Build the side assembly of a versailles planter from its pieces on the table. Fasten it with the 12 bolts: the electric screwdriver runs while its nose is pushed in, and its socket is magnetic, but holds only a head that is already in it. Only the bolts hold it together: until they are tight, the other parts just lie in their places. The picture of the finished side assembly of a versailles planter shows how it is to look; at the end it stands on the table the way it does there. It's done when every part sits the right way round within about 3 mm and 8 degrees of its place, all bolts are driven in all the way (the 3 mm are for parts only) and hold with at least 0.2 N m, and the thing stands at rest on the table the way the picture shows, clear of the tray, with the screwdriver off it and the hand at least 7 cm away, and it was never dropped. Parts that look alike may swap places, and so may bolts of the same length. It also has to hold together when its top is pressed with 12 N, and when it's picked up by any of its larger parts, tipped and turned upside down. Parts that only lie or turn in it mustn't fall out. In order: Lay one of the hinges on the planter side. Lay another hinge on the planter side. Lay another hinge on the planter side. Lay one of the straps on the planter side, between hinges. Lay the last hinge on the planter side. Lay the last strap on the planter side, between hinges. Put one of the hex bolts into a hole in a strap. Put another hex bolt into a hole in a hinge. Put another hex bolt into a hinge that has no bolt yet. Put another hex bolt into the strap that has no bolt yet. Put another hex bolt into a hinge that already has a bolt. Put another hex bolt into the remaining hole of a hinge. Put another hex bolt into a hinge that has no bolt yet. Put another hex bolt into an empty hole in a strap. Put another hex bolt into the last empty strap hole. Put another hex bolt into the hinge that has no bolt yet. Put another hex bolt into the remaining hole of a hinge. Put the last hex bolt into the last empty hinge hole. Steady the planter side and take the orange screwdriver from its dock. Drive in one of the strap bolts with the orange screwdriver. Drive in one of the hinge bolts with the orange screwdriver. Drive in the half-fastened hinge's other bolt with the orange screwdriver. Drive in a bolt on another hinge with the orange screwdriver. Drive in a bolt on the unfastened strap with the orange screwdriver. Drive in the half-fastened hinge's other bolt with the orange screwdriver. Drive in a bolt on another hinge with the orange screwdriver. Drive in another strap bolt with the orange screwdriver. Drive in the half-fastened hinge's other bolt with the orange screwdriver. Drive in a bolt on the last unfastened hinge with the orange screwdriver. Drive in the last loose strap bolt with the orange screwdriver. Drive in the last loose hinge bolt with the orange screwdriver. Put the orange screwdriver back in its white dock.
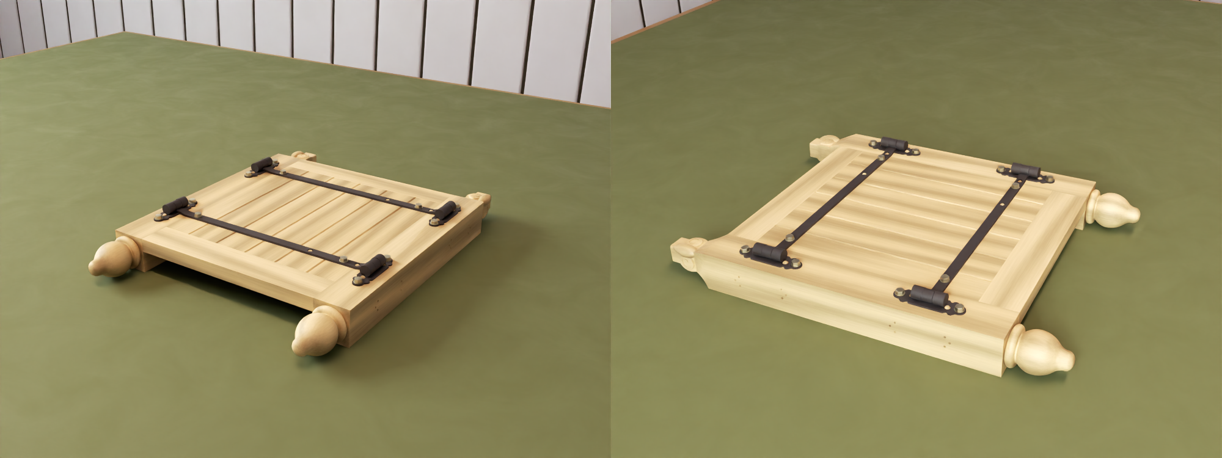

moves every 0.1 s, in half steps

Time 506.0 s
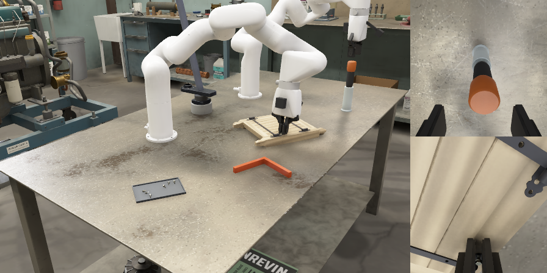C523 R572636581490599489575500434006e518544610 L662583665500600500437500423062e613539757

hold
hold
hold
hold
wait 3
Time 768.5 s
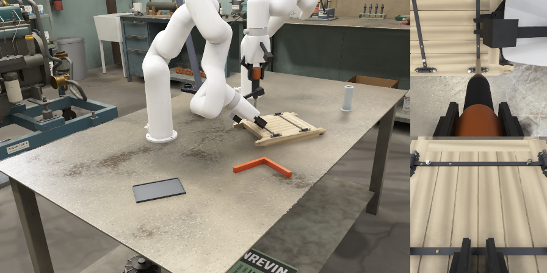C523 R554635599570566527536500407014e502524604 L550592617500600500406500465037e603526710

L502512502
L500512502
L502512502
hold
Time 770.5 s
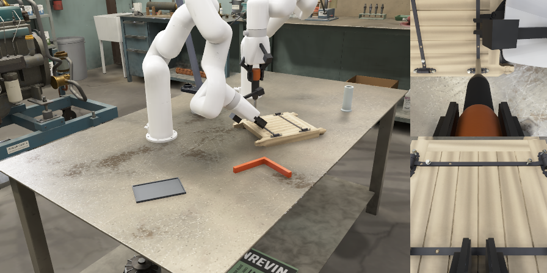C523 R554635599570566527536500407014e502524604 L550593617500600501407500465037e603526709

L502516502
hold
hold
L500516502
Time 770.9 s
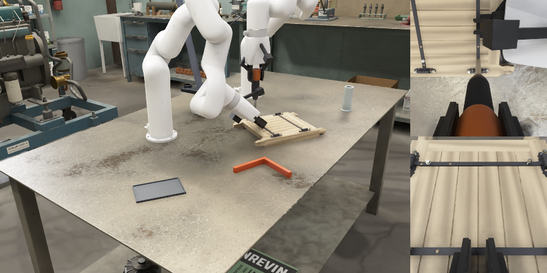C523 R554635599570566527536500407014e502524604 L550593617500600500407500465037e603526709

hold
hold
hold
L502518502
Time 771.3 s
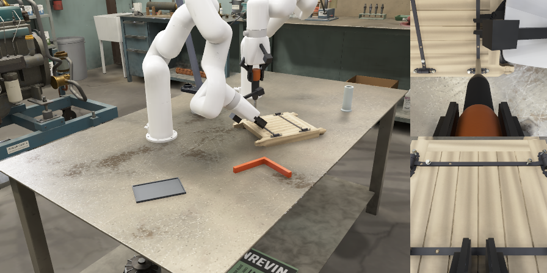C523 R554635599570566527536500407014e502524604 L550594617500600501407500464037e602526709

hold
hold
hold
hold
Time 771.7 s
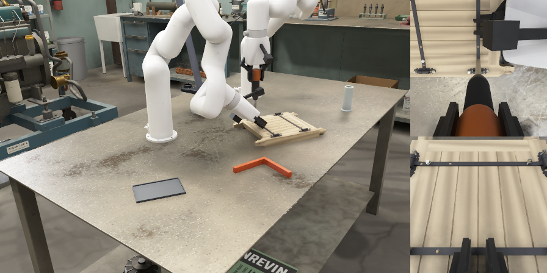C523 R554635599570566527536500407014e502524604 L550594617500600501407500464037e602526709

hold
hold
hold
hold
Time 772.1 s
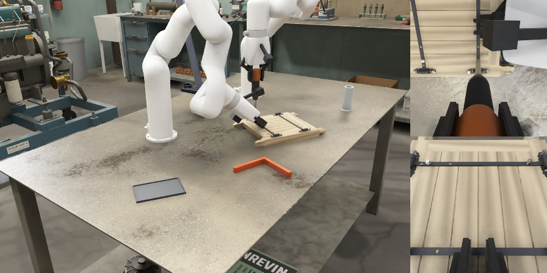C523 R554635599570566527536500407014e502524604 L550594617500600501407500464037e603526709

hold
hold
hold
hold
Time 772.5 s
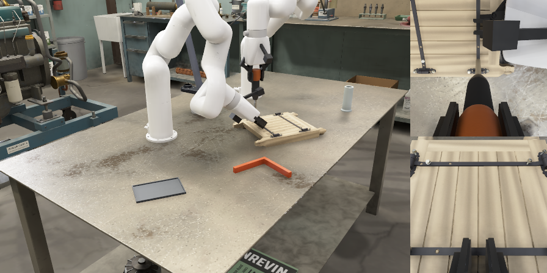C523 R554635599570566527536500407014e502524604 L550594617500600501407500464037e603526709

hold
hold
hold
hold
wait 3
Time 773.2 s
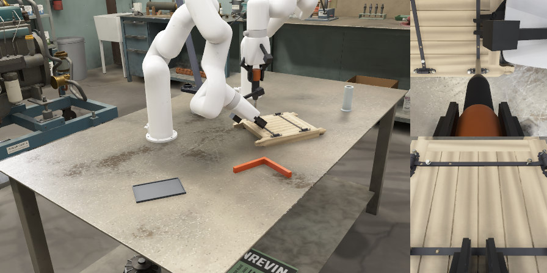C523 R554635599570566527536500407014e502524604 L550594617500600501407500464037e603526709

hold
hold
hold
hold
hold
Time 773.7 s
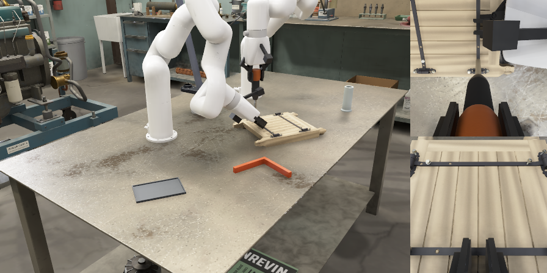C523 R554635599570566527536500407014e502524604 L550594617500600501407500464037e603526709

hold
hold
hold
hold
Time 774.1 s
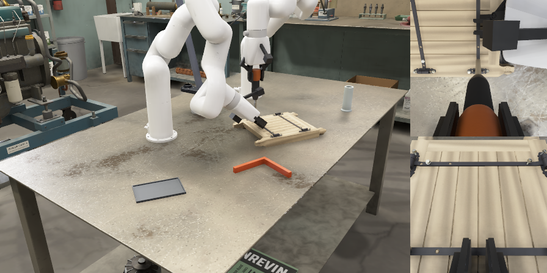C523 R554635599570566527536500407014e502524604 L550594617500600501407500464037e603526709

hold
hold
hold
hold
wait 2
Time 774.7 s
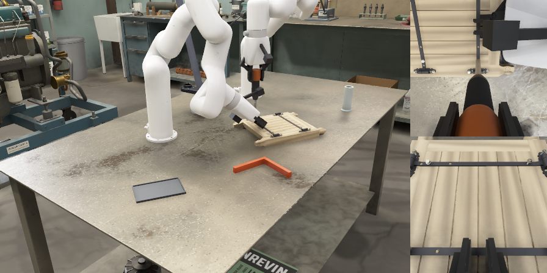C523 R554635599570566527536500407014e502524604 L550594617500600501407500464037e603526709

hold
hold
hold
hold
hold
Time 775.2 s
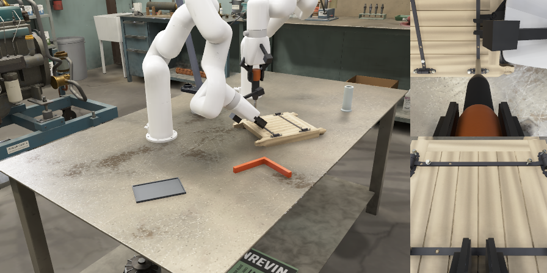C523 R554635599570566527536500407014e502524604 L550594617500600501407500464037e603526709

hold
hold
hold
hold
